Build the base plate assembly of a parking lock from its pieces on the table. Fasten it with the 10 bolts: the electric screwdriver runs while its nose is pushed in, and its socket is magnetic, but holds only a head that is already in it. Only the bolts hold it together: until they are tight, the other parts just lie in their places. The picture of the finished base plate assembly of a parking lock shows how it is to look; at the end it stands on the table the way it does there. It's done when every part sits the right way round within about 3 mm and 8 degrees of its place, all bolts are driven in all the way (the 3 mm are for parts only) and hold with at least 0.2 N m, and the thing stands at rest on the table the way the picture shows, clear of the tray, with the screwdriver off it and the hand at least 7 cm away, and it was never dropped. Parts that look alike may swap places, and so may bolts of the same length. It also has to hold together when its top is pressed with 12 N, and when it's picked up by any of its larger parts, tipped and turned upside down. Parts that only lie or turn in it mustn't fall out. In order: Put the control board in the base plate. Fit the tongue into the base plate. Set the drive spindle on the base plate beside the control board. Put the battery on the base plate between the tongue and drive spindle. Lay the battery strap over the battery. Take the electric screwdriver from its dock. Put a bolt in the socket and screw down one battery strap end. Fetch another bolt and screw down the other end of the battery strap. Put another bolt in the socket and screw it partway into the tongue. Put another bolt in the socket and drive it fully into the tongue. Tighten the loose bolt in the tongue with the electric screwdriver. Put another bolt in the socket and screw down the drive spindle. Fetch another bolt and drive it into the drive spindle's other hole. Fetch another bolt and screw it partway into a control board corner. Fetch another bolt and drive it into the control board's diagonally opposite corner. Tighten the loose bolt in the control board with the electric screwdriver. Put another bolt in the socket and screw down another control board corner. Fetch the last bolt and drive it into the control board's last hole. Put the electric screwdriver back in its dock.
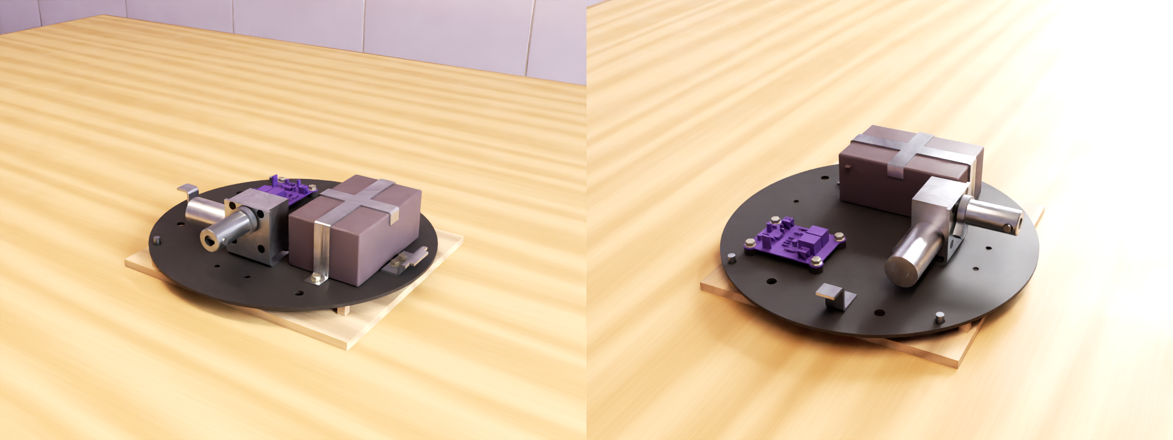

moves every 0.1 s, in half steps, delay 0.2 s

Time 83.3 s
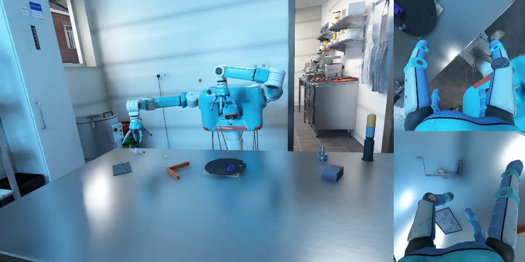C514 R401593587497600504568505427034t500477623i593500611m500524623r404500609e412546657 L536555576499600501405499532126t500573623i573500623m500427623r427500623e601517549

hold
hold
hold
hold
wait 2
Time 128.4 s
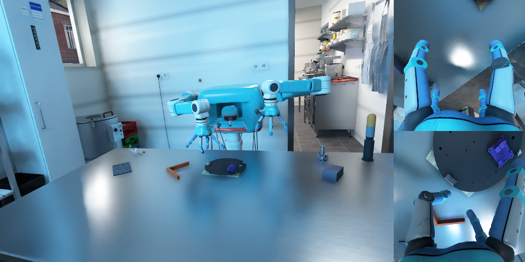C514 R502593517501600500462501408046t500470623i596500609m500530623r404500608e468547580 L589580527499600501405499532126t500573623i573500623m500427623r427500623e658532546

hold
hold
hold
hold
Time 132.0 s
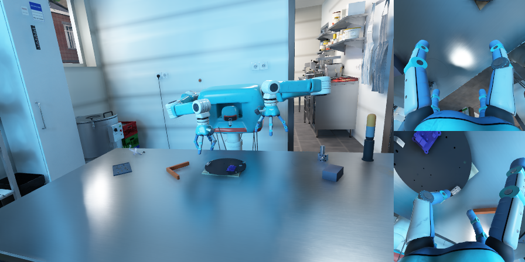C514 R504594521500600501410500544048t500469623i596500609m500530623r404500608e465550581 L589580527499600501405499532126t500573623i573500623m500427623r427500623e658532546

R503496506500564500500
R504498507500564500500
R503498509500562500500
R501498507500562500500
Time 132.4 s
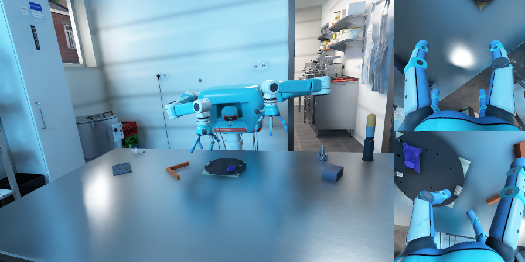C514 R505594521500600500441500581048t500469623i596500609m500530623r404500608e464551581 L589580527499600501405499532126t500573623i573500623m500427623r427500623e658532546

R501498507500564500500e501512501
R503498509500564500500
R503498509500562500500
R503500506500562500500
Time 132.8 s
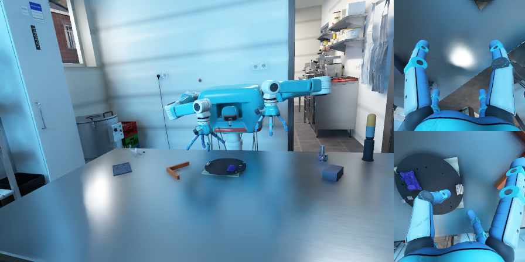C514 R505594523500600501485499599048t500469623i596500609m500530623r404500608e463552582 L589580527499600501405499532126t500573623i573500623m500427623r427500623e658532546

R503508506500560500500
R503526506500550500500
R501542504500536500500
R501554504500518500500
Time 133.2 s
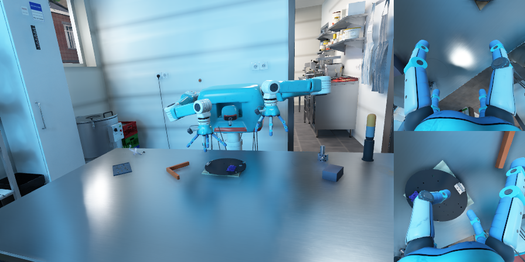C514 R505597524500600500534499594048t500469623i596500609m500530623r404500608e463555582 L589580527499600501405499532126t500573623i573500623m500427623r427500623e658532546

R503556503
R501544501
R500528503
hold
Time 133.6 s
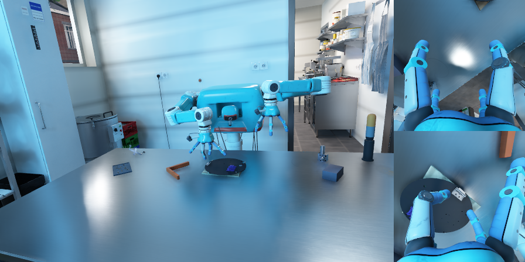C514 R505608524500600501542499591048t500469623i596500609m500530623r404500608e463561583 L589580527499600501405499532126t500573623i573500623m500427623r427500623e658532546

R500500503
hold
hold
hold
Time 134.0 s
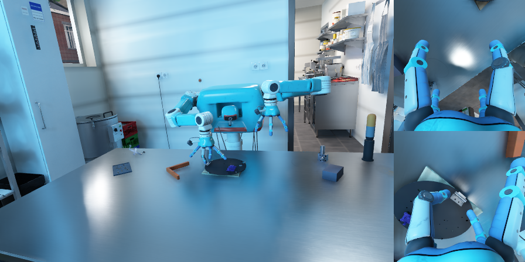C514 R505610524500600501541499591048t500469623i596500609m500530623r404500608e463562584 L589580527499600501405499532126t500573623i573500623m500427623r427500623e658532546

hold
hold
hold
hold
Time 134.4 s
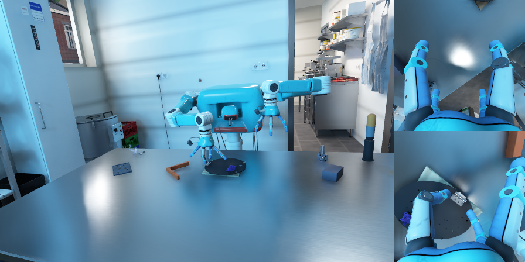C514 R505610524500600501541499591048t500469623i596500609m500530623r404500608e463562584 L589580527499600501405499532126t500573623i573500623m500427623r427500623e658532546

hold
hold
hold
hold
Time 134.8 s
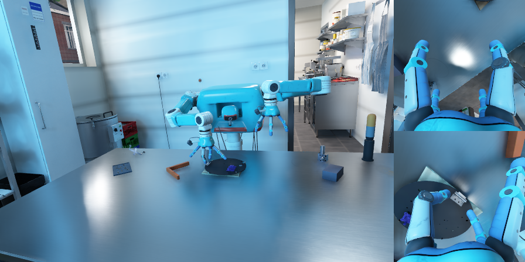C514 R505610524500600501541499591048t500469623i596500609m500530623r404500608e463562584 L589580527499600501405499532126t500573623i573500623m500427623r427500623e658532546

hold
hold
hold
hold
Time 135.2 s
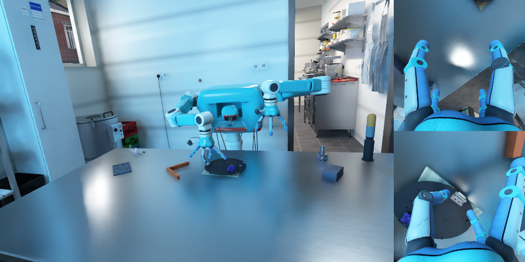C514 R505610524500600501541499591048t500469623i596500609m500530623r404500608e463562584 L589580527499600501405499532126t500573623i573500623m500427623r427500623e658532546

hold
hold
hold
hold
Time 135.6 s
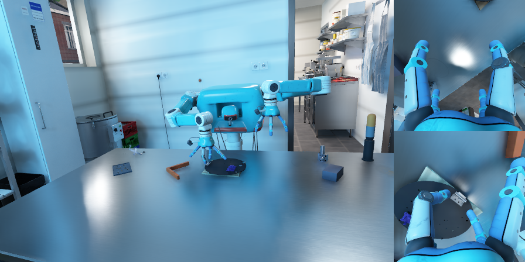C514 R505610524500600501541499591048t500469623i596500609m500530623r404500608e463562584 L589580527499600501405499532126t500573623i573500623m500427623r427500623e658532546

hold
hold
hold
hold
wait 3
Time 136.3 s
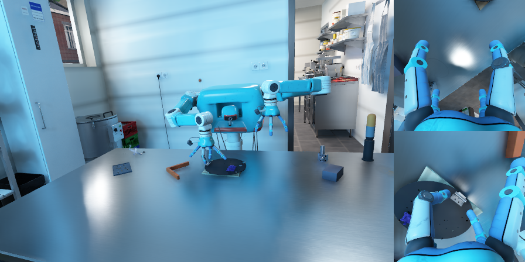C514 R505610524500600501541499591048t500469623i596500609m500530623r404500608e463562584 L589580527499600501405499532126t500573623i573500623m500427623r427500623e658532546

hold
hold
hold
hold
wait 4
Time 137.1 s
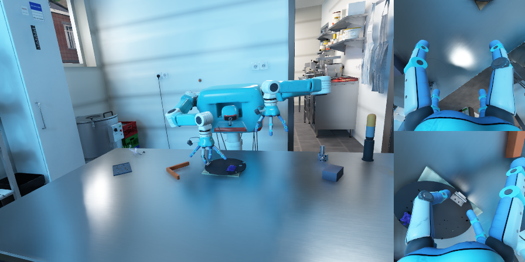C514 R505610524500600501541499591048t500469623i596500609m500530623r404500608e463562584 L589580527499600501405499532126t500573623i573500623m500427623r427500623e658532546

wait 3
R501498501
R501504501500498500500
R499514501500496500500
R499516501500496500500
R500512503
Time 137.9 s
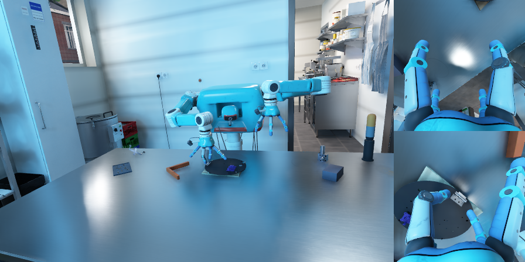C514 R505611524500600501540499591048t500469623i596500609m500530623r404500608e463563584 L589580527499600501405499532126t500573623i573500623m500427623r427500623e658532546

R500508503
R499504501t500503500m500497500
R500502500t500506500m500495500
Rm500495500
